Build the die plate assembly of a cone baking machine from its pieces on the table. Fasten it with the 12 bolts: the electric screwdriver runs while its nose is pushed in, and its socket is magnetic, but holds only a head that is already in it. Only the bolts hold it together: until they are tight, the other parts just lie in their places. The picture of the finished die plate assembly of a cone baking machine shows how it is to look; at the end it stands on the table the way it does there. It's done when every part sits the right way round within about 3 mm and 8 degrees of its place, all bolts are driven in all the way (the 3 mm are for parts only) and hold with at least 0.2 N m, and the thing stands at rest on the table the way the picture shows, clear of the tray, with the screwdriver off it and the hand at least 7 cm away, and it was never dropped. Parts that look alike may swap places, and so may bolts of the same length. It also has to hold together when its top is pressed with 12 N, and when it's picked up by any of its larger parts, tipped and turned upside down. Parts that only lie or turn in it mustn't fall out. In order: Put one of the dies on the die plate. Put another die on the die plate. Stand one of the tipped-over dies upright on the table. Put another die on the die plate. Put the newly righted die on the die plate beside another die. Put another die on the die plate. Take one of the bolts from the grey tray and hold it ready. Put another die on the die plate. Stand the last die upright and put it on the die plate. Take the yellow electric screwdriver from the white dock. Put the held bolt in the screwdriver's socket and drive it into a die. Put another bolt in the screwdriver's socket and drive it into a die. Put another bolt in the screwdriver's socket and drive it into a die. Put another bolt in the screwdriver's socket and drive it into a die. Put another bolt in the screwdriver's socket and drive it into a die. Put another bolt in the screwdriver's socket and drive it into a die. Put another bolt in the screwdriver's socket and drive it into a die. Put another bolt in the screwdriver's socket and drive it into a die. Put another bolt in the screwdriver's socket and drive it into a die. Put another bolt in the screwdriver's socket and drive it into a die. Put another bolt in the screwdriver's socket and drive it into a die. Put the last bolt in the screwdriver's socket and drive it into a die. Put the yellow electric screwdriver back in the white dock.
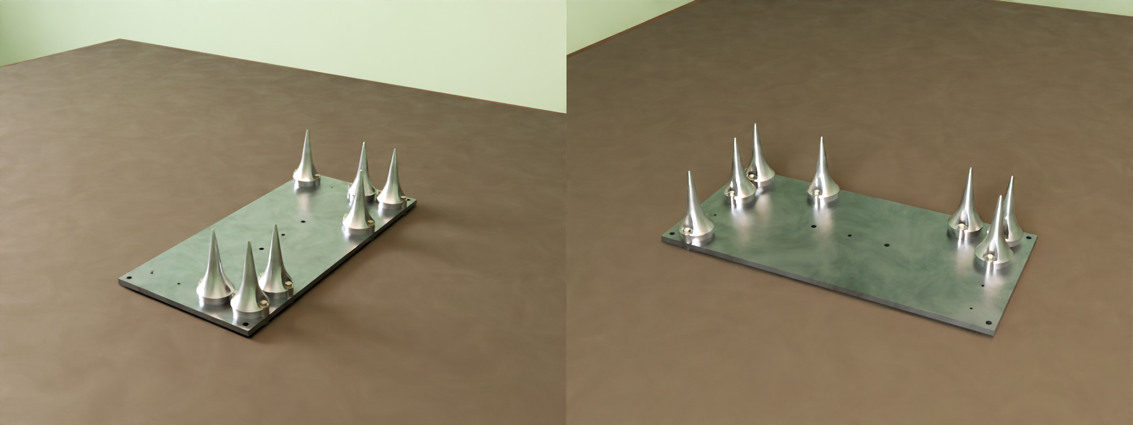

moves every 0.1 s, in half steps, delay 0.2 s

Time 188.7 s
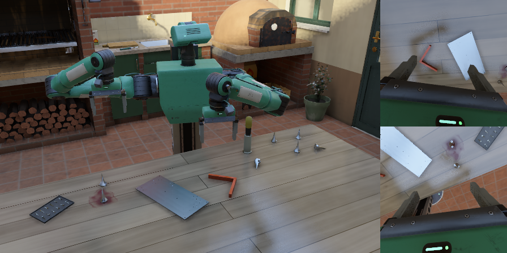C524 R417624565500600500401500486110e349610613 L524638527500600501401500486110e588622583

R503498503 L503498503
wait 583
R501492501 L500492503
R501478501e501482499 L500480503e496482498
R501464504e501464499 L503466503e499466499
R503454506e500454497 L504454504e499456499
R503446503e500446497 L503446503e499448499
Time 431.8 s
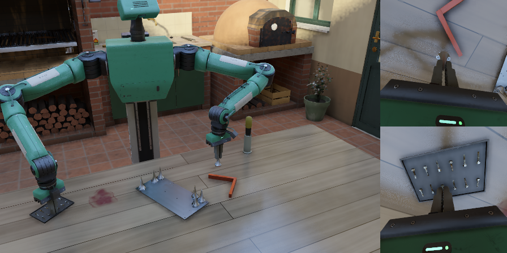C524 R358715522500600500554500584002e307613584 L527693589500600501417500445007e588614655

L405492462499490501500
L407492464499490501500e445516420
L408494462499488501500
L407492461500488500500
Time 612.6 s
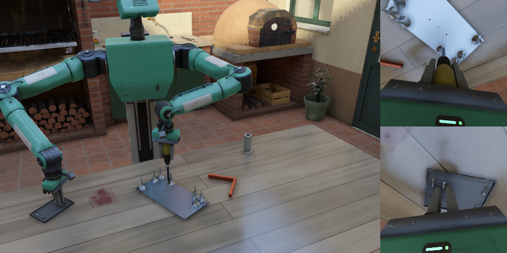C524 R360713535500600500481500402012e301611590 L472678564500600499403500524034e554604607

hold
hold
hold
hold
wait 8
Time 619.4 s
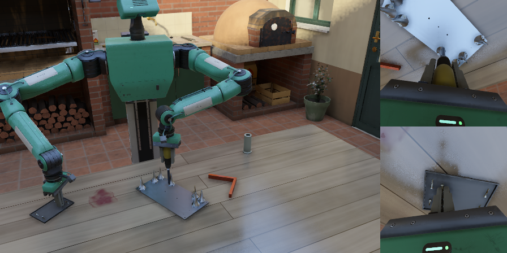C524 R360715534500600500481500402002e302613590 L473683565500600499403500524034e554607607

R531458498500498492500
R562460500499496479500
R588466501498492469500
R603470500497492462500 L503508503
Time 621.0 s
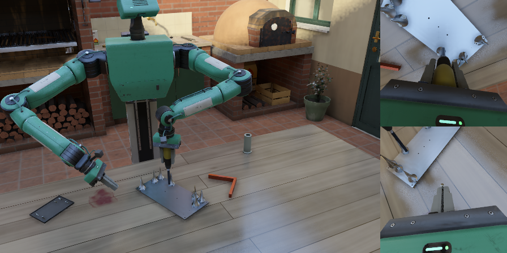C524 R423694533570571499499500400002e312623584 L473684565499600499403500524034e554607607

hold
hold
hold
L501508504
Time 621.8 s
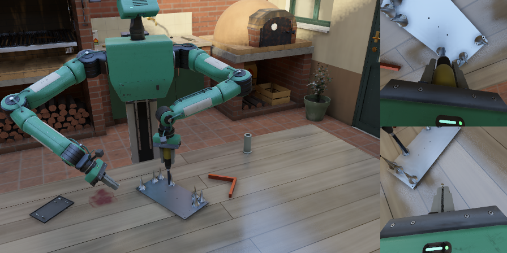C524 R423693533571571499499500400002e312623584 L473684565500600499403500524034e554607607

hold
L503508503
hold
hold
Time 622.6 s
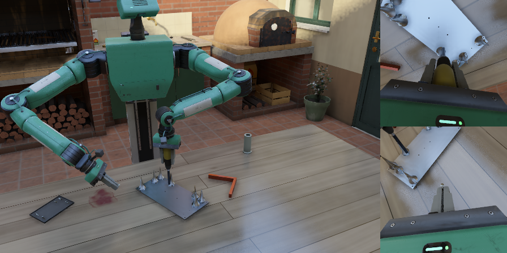C524 R423693533571571499499500400002e312623584 L473684565500600499403500523034e553608607

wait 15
L503500503
L503478503e503484500
L501450504
L497424497
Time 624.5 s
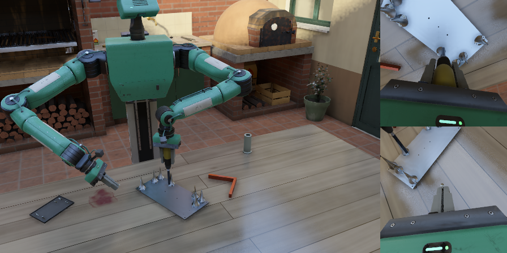C524 R423693533571571499499500400002e312623584 L473683565500600499403500524034e554607607

L489418488498504504500
L473436476496516523500
L459462464496526537500
L454480456496530542500
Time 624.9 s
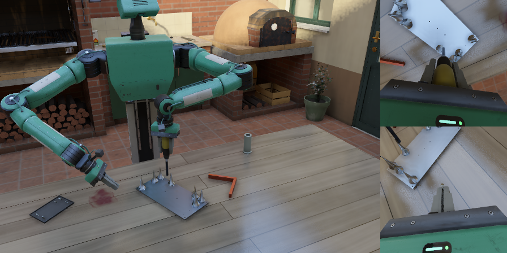C524 R423693533571571499499500400002e312623584 L471669563496600498404497527034e554600607

L450484449493530545500e496542501
L448486447488530546500
L448486450485528546500
L451486456484526545500
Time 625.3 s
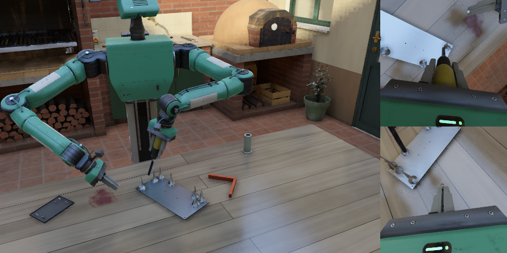C524 R423694533571571499499500400002e312623584 L460664552464593499418469548034e555606608

L455492466484524539500
L461506476491514522500
L469514487
L485510495e485504490
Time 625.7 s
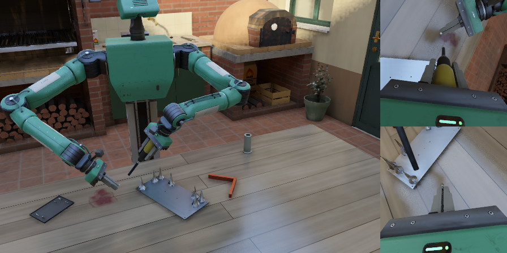C524 R423693533571571499499500400002e312623584 L449663543438578500441453565034e552619608

Re504498496
L503496503
hold
hold
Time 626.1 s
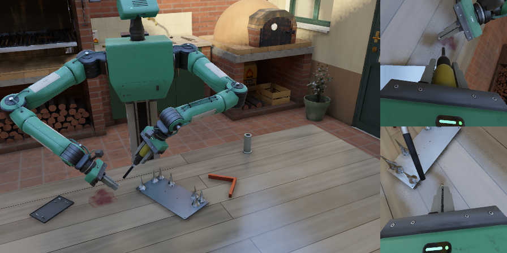C524 R423693533571571499499500400002e312623584 L446665541437578500441453566034e548621606

hold
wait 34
L501496501
L499498490499502501500
L498500474496504501500
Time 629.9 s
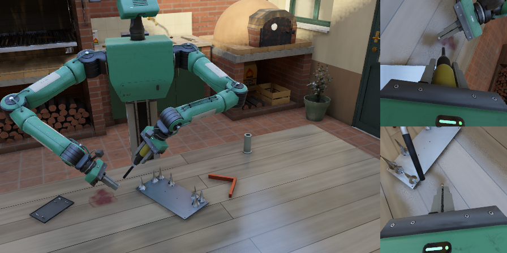C524 R423694533571571499499500400002e312623584 L446665541437578500441453566034e548620607

L496502469494506503500
L496500469494506500500
L497502479496504498500
L495502491497502500500
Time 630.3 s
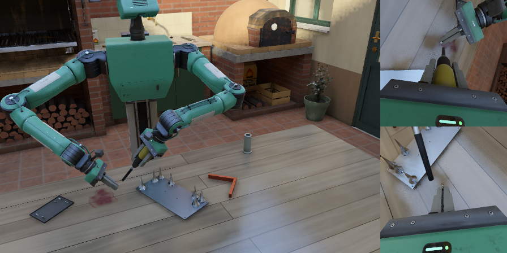C524 R423694533571571499499500400002e312623584 L445666536436577500444453568034e545622605

L497502500
hold
hold
hold
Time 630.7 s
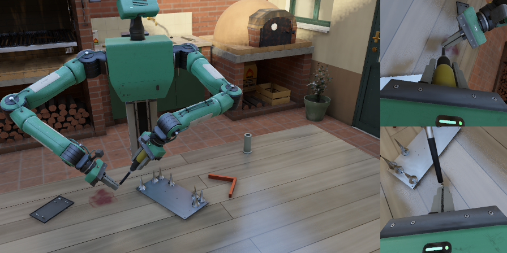C524 R423694533571571499499500400002e312623584 L444667533437577500445455570034e541622603

L501496501
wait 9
L500498503
L498500504
L497502503
L497500503
L499500501
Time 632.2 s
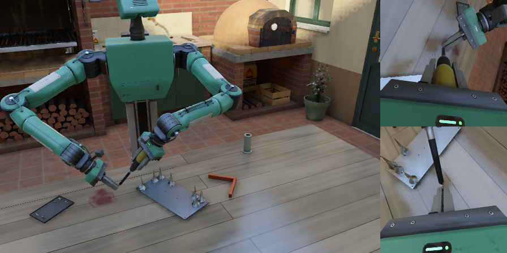C524 R423694533571571499499500400002e312623584 L444667533437577500445455570034e541622603

hold
L500498503503496500500
L500498503508490500500
L500498503501498501500
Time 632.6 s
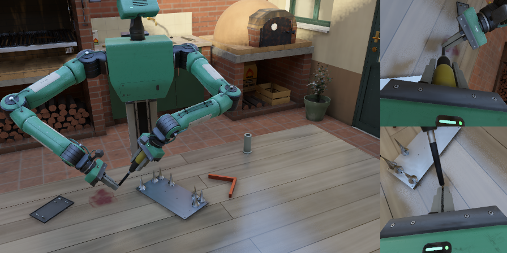C524 R423694533571571499499500400002e312623584 L443668533436577500445455570034e540623603

L500496503487516501500
hold
L503494503500498500500
L504494504504492502500
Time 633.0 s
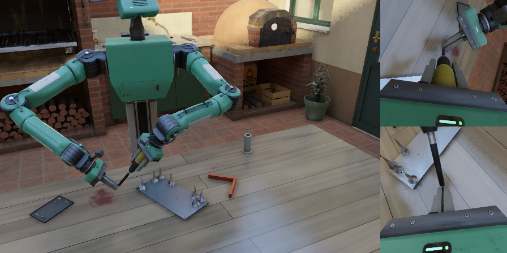C524 R423694533571571499499500400002e312623584 L443668533436577500446456572034e540623603

hold
R500498503500500500500
hold
hold
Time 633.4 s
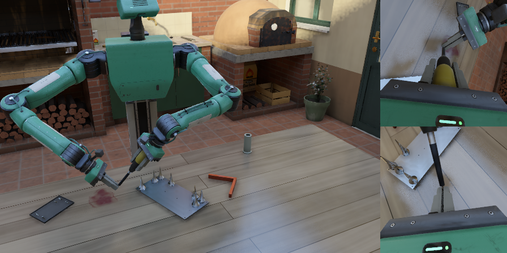C524 R423693533571571499499500400002e312623584 L443668533436577499445455571034e541623603

hold
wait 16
R503500503500500500515
R503500503500500500512
hold
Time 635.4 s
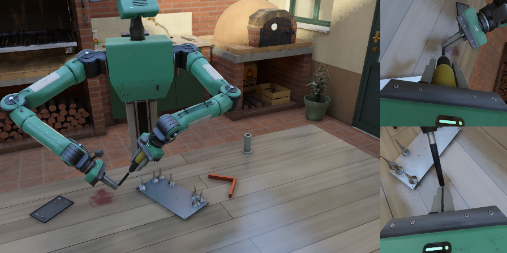C524 R423693533571570499499500400002e312623584 L443668533436577499445455571034e541623603

hold
hold
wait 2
R499494501 L503496503
R493490501 L506492503
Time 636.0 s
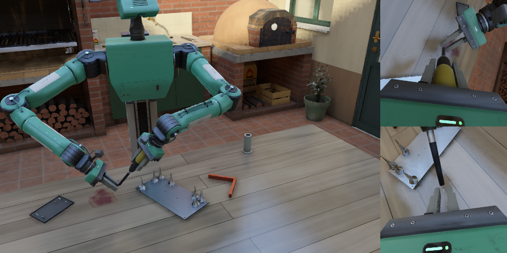C524 R423694533571570499499500400014e312623584 L443668533436577499445455571034e541623603

R491488502 L517482509
R491486502 L532472517501500499500e527482508
R479486503 L549476539501500486500
R460486504 L561488563500500467500
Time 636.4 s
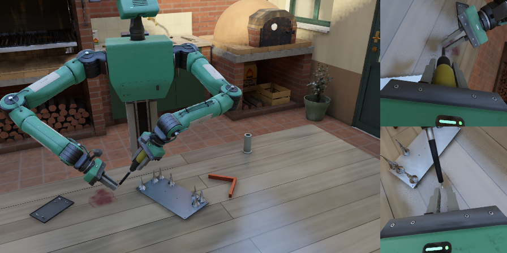C524 R422692533571570499499500400014e311622584 L444666533436577499445455571034e542623604

R439496508502504511500 L566498580499500457500
R419512510506510527500 L572502589499500455500e543440520
R406522511509512536500 L576502591502500455500
R402526512508512539500 L579500588502500455500
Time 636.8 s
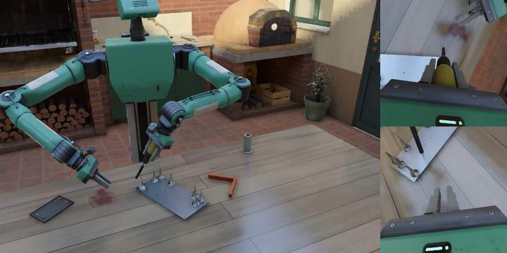C524 R413691534569573499497501400014e305619588 L457664545453589499437468571034e553613607

R398528513508514539500 L570506582502500458500
R395526513507514537503 L559514573500500459500e511464506
R393528514507514537500 L540532553501500469500
R393526511506516538497e487482512 L517548525
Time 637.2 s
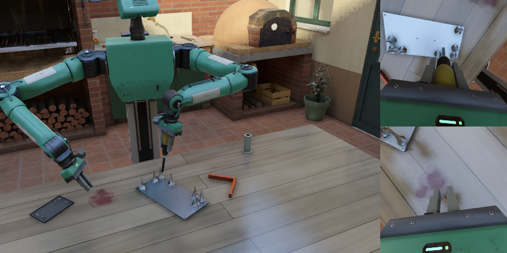C524 R391696536546589498486505401014e300612592 L473665564485599498430490570034e561602612

R393526511504516540500 L505552509
R395526513503516541500 L503540503
R408528512503514535500 L501520501
R429528509502510523500 L500504503
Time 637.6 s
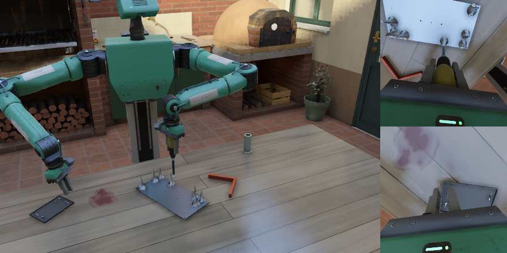C524 R367703538519598499473504404017e295608597 L478675570499600499429500570034e561602612

R457532507501504513500
R486532505
R500520503
R503506503
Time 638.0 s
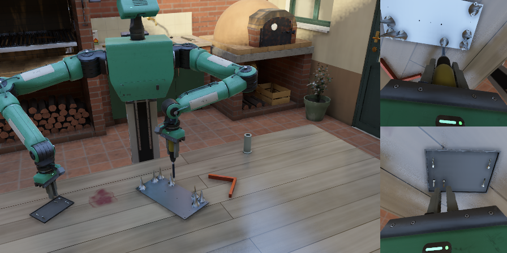C524 R351710540501600500466500406012e294609599 L478678570499600499429500570034e561604612

hold
hold
hold
hold
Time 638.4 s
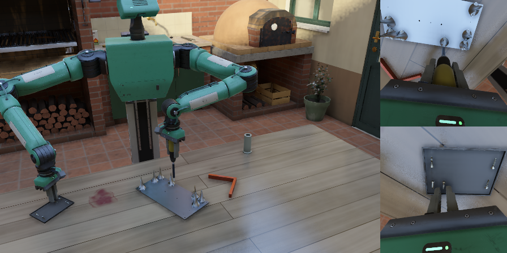C524 R351713541500600500466500406012e295610598 L478678570498600499429500570034e561604612

hold
hold
hold
hold
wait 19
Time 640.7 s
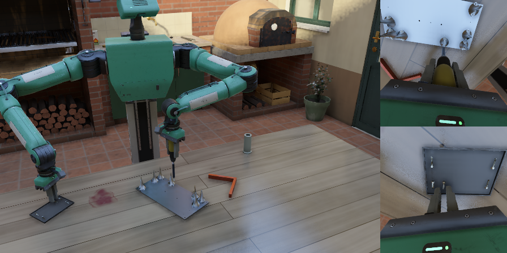C524 R351713541500600500466500406012e295610598 L478678570498600499429500570034e561604612

hold
hold
hold
hold
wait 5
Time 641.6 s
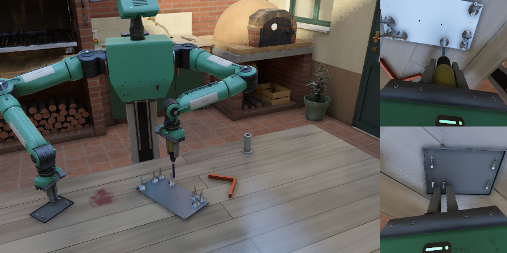C524 R351713541500600500466500406012e295610598 L478678570498600499429500570034e561604612

hold
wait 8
R501498501500502500500
R503498500500512500500 L499498501
R503500500500524500500 L497502500
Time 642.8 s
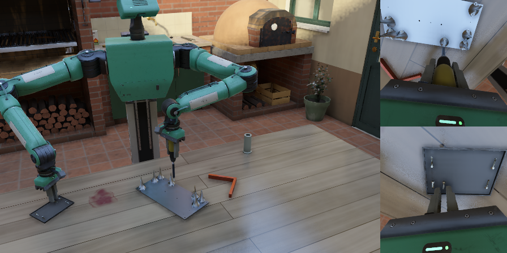C524 R351713541500600500465500406012e295610598 L478678570498600499429500570034e561604612

R503502500500522500500 L497502500
R503504500 L499500501
R503504503e507500490
R503504503 L501500501
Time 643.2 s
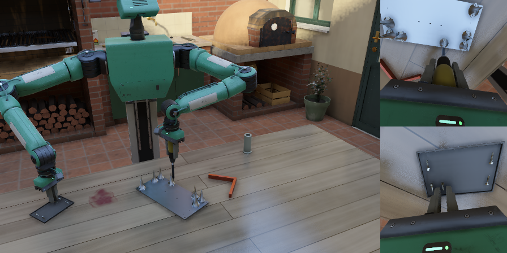C524 R352714540500600500454500411012e295611598 L477679570499600499429500570034e560605612

R501504501 L501502501
R500504500 L501502504
L501502504
hold
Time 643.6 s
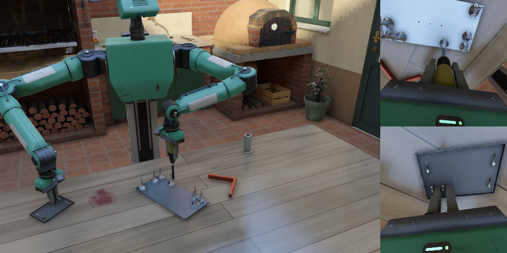C524 R352715540500600500454500411012e296611597 L477679570499600499429500570034e560605612

L501500501
hold
L500498503
hold
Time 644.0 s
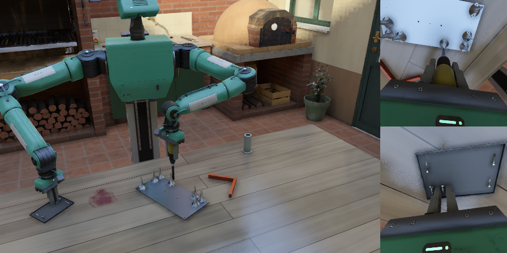C524 R352715540500600500454500411011e296611596 L477680570499600499429500570034e560606612

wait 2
R500500503500500500489 L501498501
L501502501
R501498501 L501506501
L500506503
L500506503
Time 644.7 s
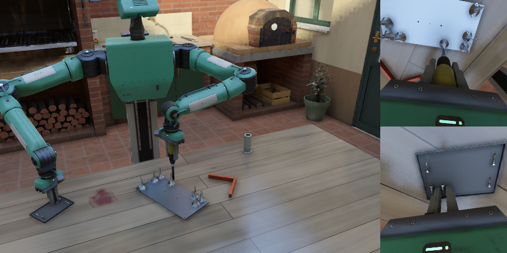C524 R352715540500600500454501411012e296611596 L477681570498600499429500570034e560606612

L503508503
L503512503
L503512503
L503510503
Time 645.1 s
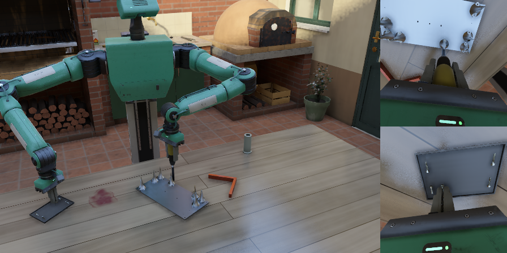C524 R352715540500600500454500411002e296611596 L477682570499600499429500570034e559607612

hold
L503510503
hold
hold
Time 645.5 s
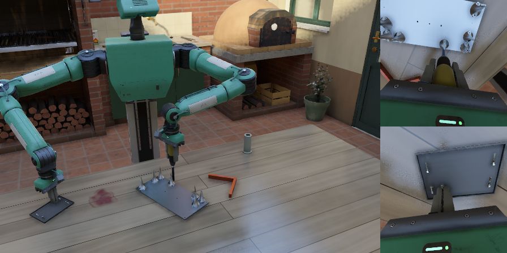C524 R352715540500600500454500411002e296611596 L477683570499600499429500570034e559607612

hold
hold
hold
hold
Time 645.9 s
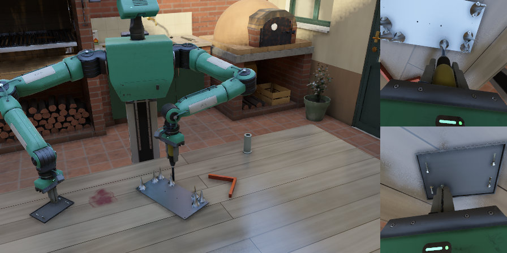C524 R352715540500600500454501411002e296611596 L477683570499600499429500570034e559607612

hold
hold
R503490503
R507470502
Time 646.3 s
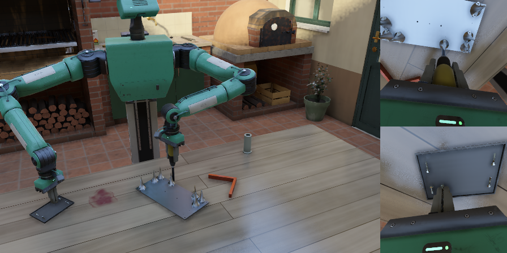C524 R352715540500600500454501411002e296611596 L477683570499600499429500570034e559608612

R526456498499498496500
R553460495498492486500
R578468496497486476500
R596472495496480469500
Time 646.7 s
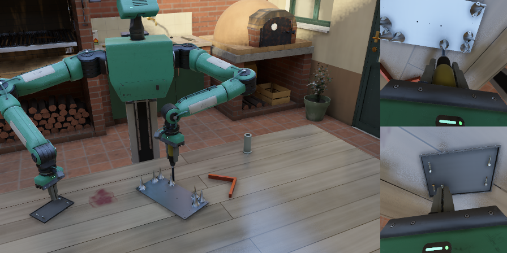C524 R356709539503600500455501411002e295609597 L477683570499600499429500570034e559608612

R606474494496478466500e518506478
R606476494496480466500
R605474493496482466500 L503508503
R604474491493482466500
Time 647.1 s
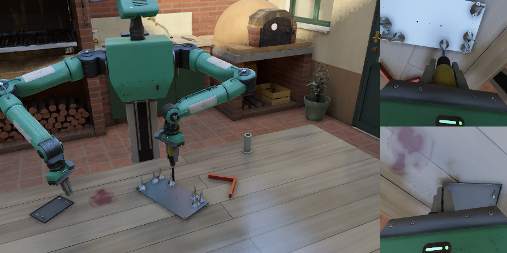C524 R374704538523597499468506406002e298610594 L477683570499600499429500570034e559608612

R605474490490482466500
R604474491489484467500
R601472491489484467500
R598472494489484467500 L501508501
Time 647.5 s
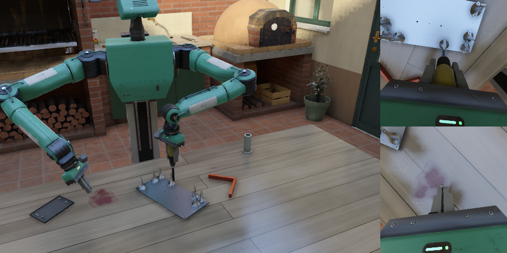C524 R400698535550587499485507401002e304616588 L478683570498600499429500570034e559608612

R585476495490488471500e533526480
R564482495492492480500
R541488500496494487500 L501506504
R518494502
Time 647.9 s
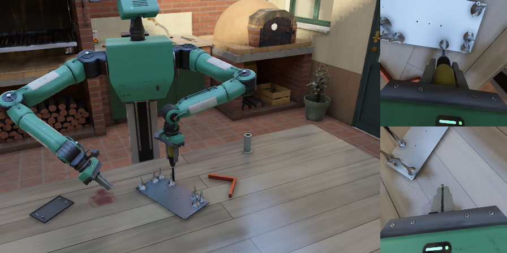C524 R418693533567575498496502400002e309621585 L477684570499600499429500570034e559608612

hold
hold
hold
hold
